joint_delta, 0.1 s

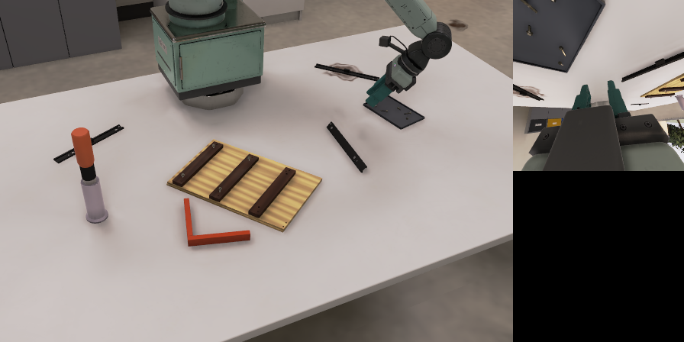R joints -53 73 -2 61 1 82 -2, 307 353 74, -35 -46 -81, 80 -60 0, 34. Camera 1382 -508 884, -70 34 -63, 42 91 2

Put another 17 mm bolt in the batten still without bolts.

R483527507443523483549500
